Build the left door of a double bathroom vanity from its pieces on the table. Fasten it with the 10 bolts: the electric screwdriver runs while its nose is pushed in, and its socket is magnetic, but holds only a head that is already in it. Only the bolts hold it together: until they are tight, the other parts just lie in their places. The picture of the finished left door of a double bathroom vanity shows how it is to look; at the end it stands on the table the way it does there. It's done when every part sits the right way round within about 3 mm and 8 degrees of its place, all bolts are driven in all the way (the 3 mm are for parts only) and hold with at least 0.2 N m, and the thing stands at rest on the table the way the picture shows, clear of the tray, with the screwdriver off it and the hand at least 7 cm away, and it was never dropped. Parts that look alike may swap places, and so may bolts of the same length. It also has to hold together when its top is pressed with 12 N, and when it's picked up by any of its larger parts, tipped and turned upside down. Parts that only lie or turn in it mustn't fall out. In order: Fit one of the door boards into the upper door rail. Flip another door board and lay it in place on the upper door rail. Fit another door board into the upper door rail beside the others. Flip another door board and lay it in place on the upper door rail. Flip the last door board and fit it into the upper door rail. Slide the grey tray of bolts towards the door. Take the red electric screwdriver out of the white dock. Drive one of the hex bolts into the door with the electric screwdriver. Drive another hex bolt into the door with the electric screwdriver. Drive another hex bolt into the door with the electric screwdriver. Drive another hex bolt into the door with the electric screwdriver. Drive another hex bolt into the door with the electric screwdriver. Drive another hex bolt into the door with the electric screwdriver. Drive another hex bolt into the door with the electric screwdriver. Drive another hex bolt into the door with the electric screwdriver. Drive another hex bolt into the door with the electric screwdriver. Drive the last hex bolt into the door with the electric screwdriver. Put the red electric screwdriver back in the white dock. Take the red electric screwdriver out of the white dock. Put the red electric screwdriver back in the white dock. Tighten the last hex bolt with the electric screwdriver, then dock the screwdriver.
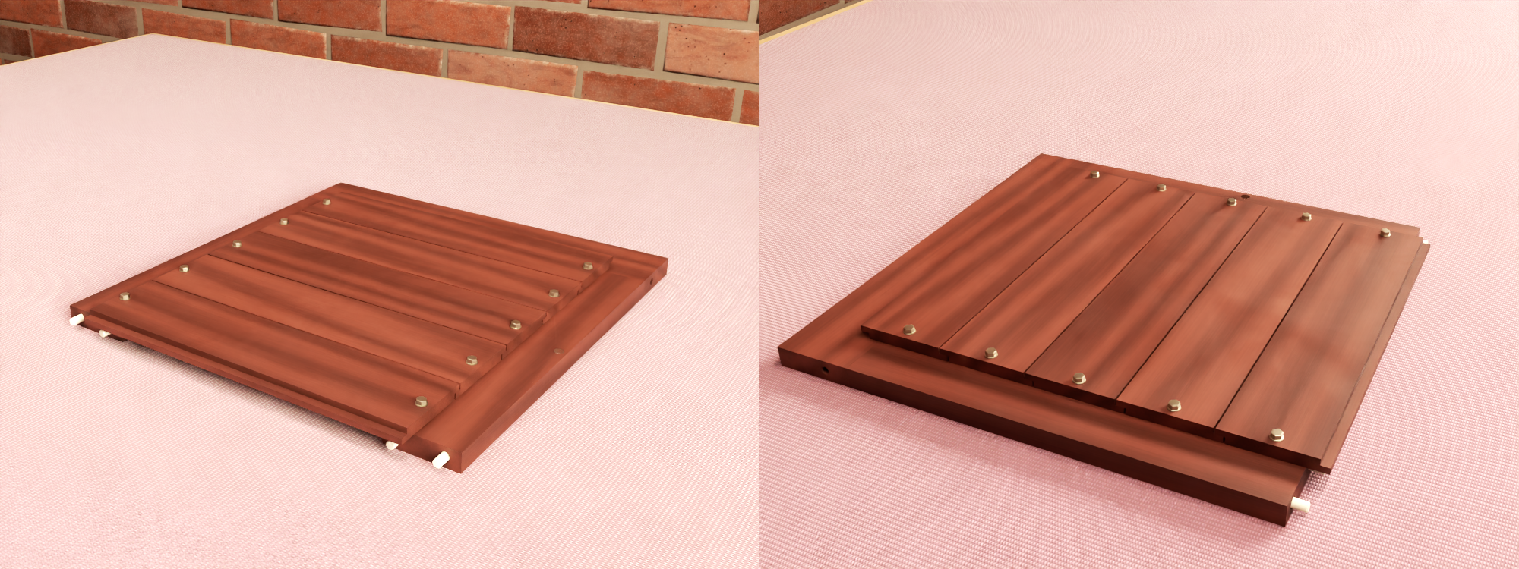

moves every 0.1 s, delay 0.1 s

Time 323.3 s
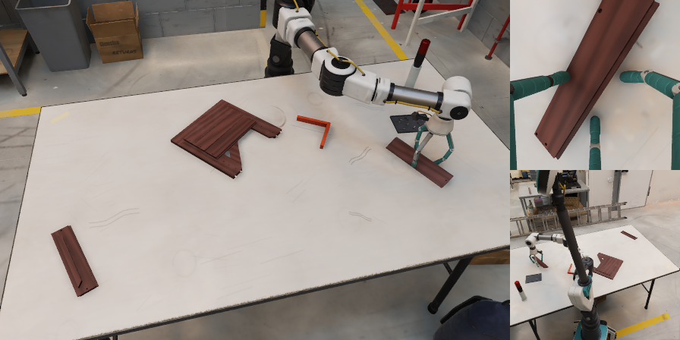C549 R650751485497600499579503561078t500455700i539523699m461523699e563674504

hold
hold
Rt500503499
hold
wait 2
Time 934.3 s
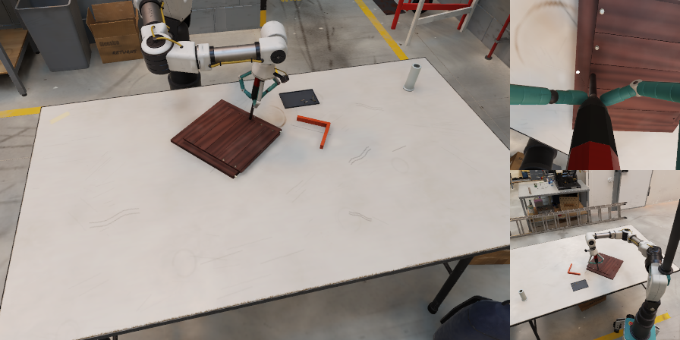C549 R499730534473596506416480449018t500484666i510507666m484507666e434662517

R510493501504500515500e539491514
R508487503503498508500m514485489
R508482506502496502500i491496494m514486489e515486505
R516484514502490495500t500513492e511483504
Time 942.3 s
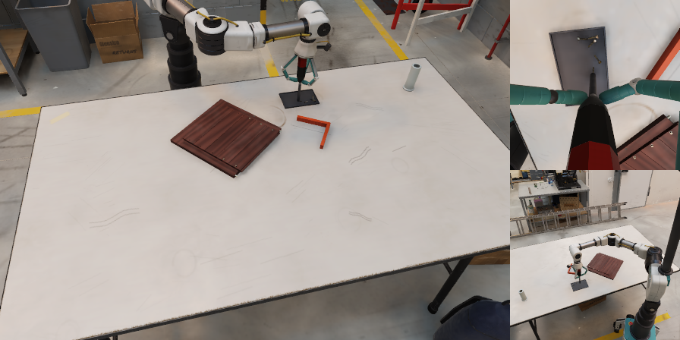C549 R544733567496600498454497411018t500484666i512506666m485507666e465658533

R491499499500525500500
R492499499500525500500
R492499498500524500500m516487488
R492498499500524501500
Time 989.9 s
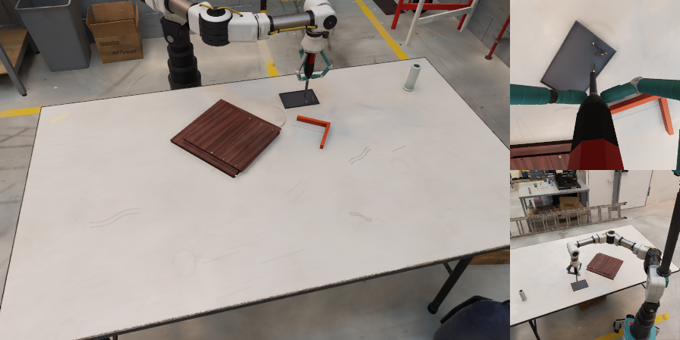C549 R551727564499600496531497405018t500484666i513506667m487507666e469651535

R500512502
R500513502
R499510501499500500500m512488490
R499507501
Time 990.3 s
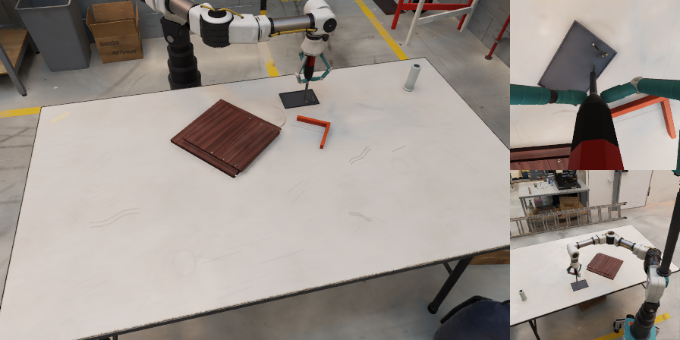C549 R551731564499600496531496405018t500484666i513506667m487507666e470653535

hold
hold
hold
hold
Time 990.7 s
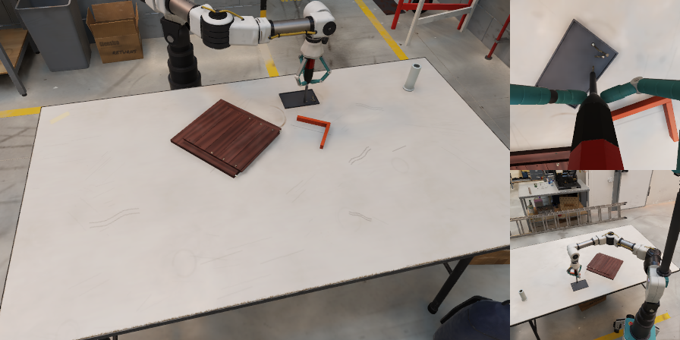C549 R551733564499600495531496405018t500484666i513506667m486507666e470654535

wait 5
R500498501
hold
R500499501
R499500502i493492494
R498500502500501500500
R496499501500508500500
R494499500500515500500
R492499500500522500500
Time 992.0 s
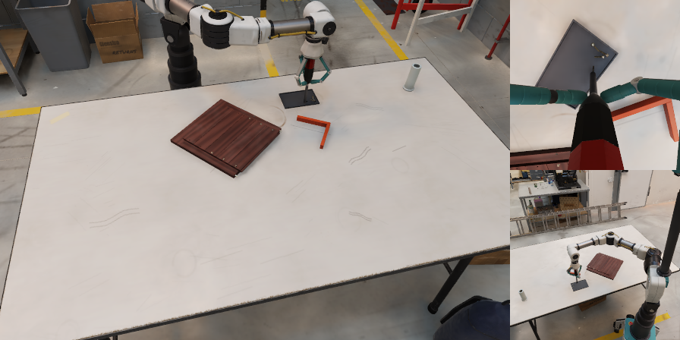C549 R551733564499600495530496405018t500484666i513506667m487507666e470654535

R492499500500524500500
R491499500500525500500
R491499500501525500500
R491499500501526500500
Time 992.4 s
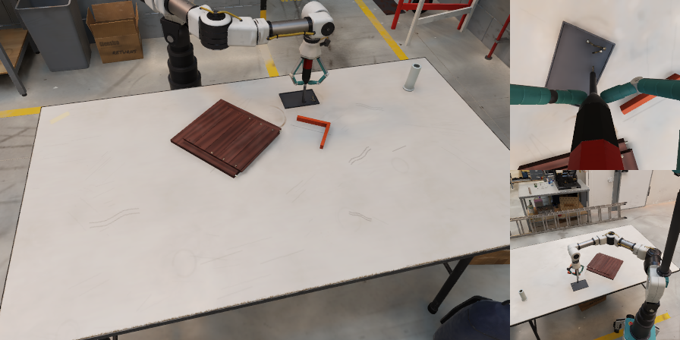C549 R549733564498600496505496400018t500484666i513506667m487507666e469654534

R491498500500526500500
R492498500500526500500
R492498501500525500500
R492499501500525500500
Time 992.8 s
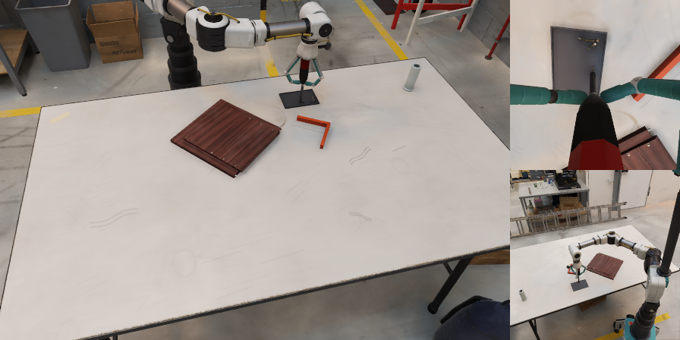C549 R546733564497600497477496403018t500484666i513506667m487507666e467655533

R491498501500525501500
R492498501500525501500
R492498500500525501500
R492498501499525501500
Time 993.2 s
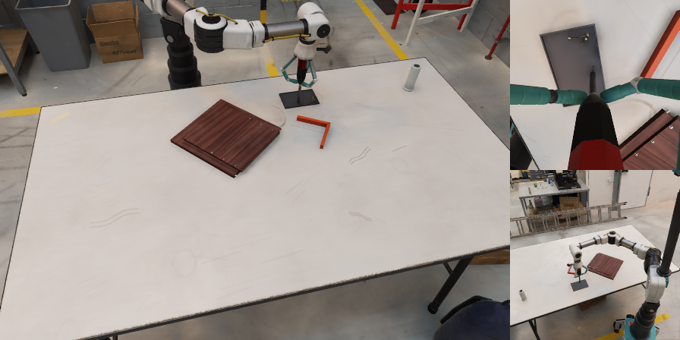C549 R543733564496600498448496415018t500484666i513506667m487507666e465655531

R492499501499526501500
R492498501499526500500
R492498501500525500500
R491499501500525500500
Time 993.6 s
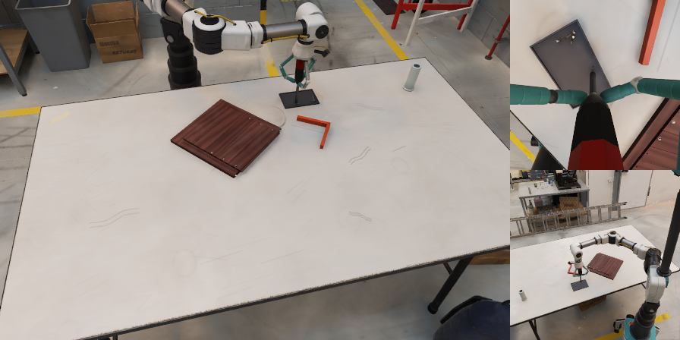C549 R541733565495600499428495431018t500484666i513506667m487507666e464655530

R491499501500525500500m511488491
R491498501500525500500
R491499501500525499500
R491499500500526499500
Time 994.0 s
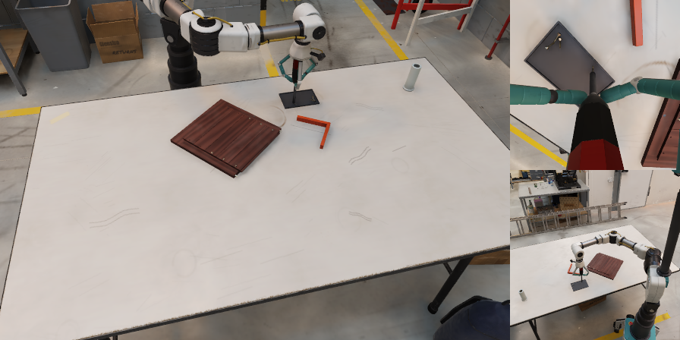C549 R539733565495600500412496453018t500484666i513506667m486506667e461656529

R491499500500526500500
R492498501500525500500
R492499501500525501500
R492499501500525500500
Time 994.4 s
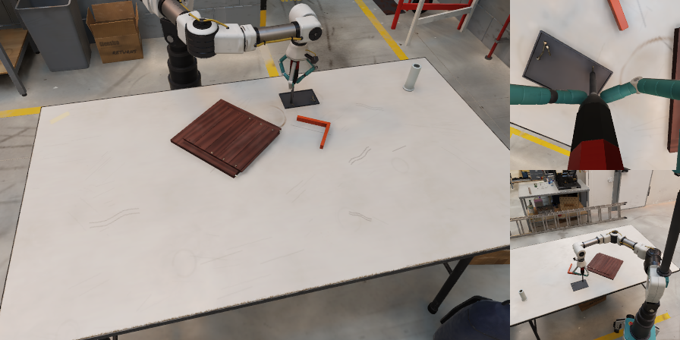C549 R536733565496600501402496480018t500483666i513506667m486506667e459656527

R491499500500525500500
R492498500500525500500
R492498501500525501500i493492494
R492499501500526501500
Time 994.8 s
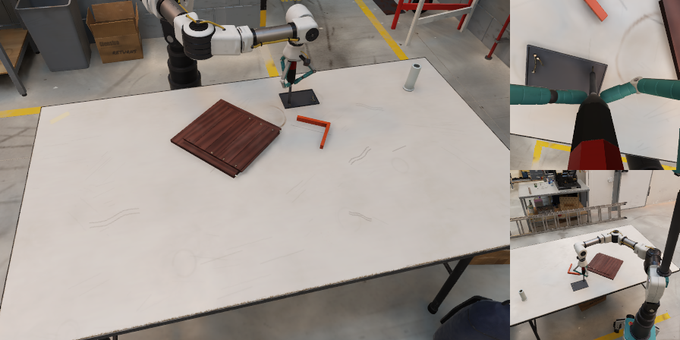C549 R534733565497600502400497508018t500483666i513506667m486506667e456657525

R492499500500526501500
R493498499500525501500
R494498497500523501500
R496499496500518500500
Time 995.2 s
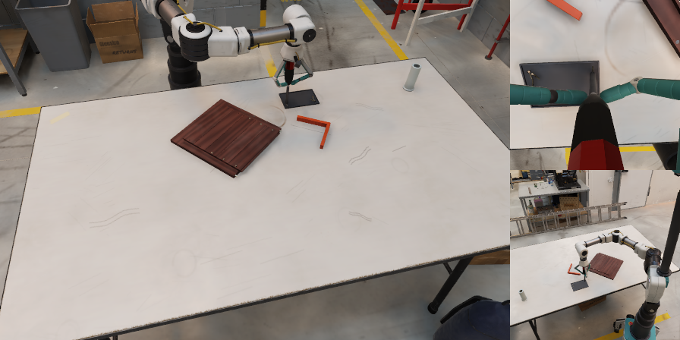C549 R532733565497600504407496536018t500484666i513506667m486506667e454657524

R498499494500514500500
hold
hold
hold
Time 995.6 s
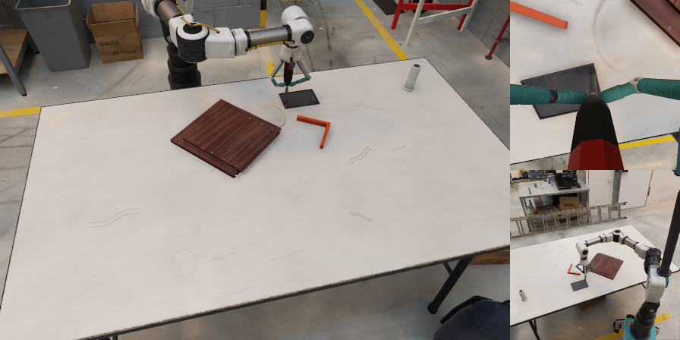C549 R531733563497600504415495552018t500484666i513506667m486506667e452658523

R499499500500501500500
hold
hold
Rt500514491e500531503
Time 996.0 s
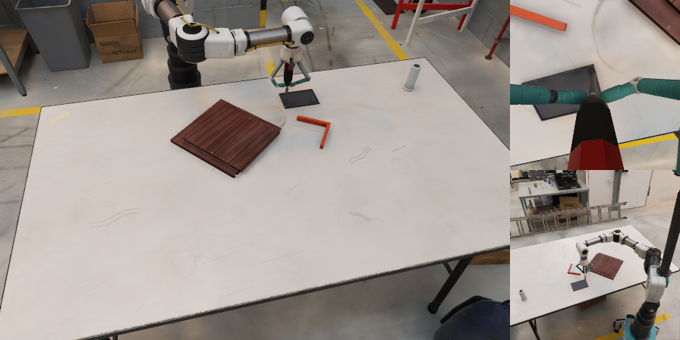C549 R532733563497600505415495553018t500484666i513506667m486506667e452658523

R499498501
R499496502
R499492503498498500500t500513492
R499489506495494500500
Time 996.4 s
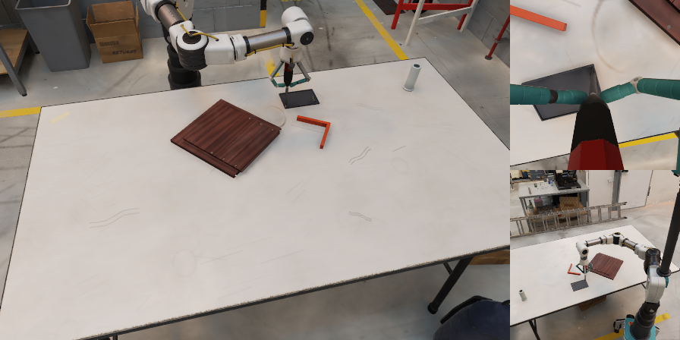C549 R531733563497600505416495553018t500484666i513505667m486506667e451665523

R499488510492489500500t500514492
R499491515487482501500
R499496519483477502500
R499498521480473504500
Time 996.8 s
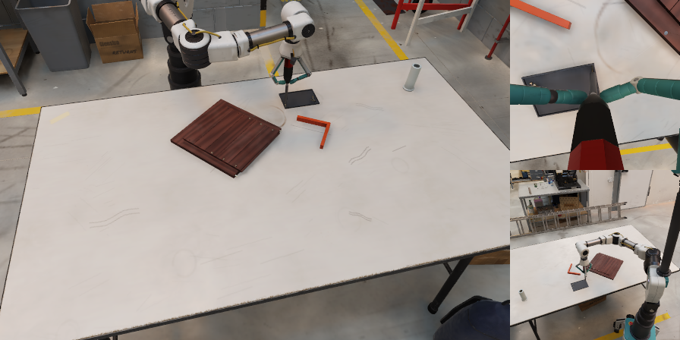C549 R531731565497600495409499542018t500484666i514505667m486506667e457662526

R499500521480472505500
R499501521480472506500e532483524
R498503521480472508500e533475526
R499503520480473509500e535466531
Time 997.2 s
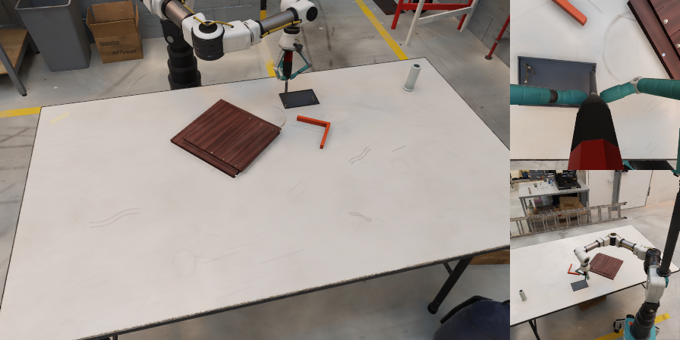C549 R531732569496596473401499512018t500484666i514505667m486506667e467657533

R498504520480474511500e537463536
R499505520480475512500e538463542
R499507521479477513500e540466551
R499511522476482512500e543473562
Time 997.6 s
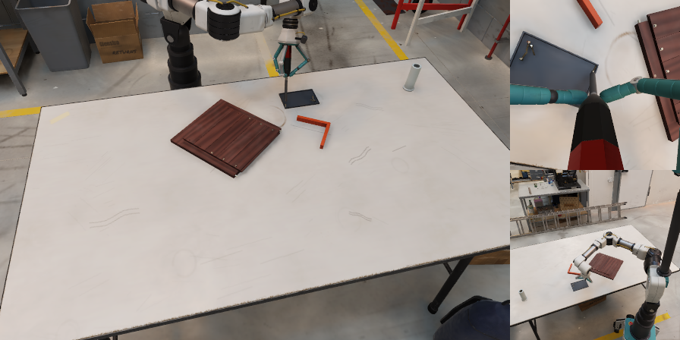C549 R531733573496588453401489488018t500484666i514505667m486506667e477648542

R499515523474486511500e543485572
R498519524472489509500e542496581
R499521524472491509500
R499522523472492509500
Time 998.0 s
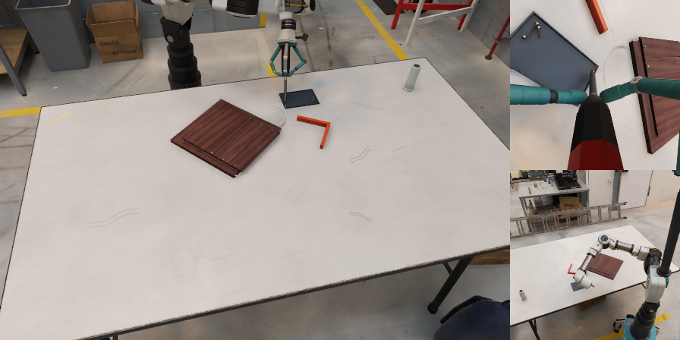C549 R531737578495571430408470476018t500484666i514505667m486506667e491642564

R499520519475493508500
R499513513483495505500
hold
R498499502498499500500
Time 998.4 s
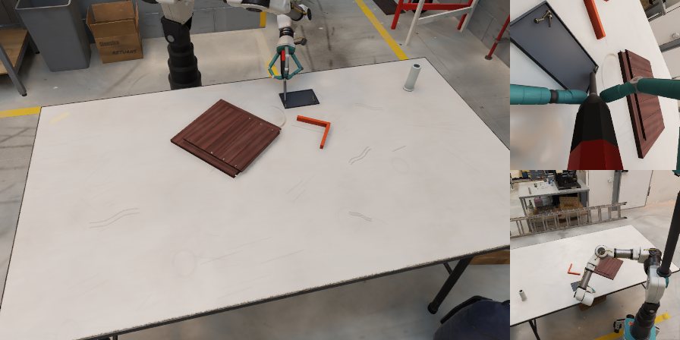C549 R531742583495548412414454480018t500484666i514505667m486506667e500650586

hold
hold
hold
hold
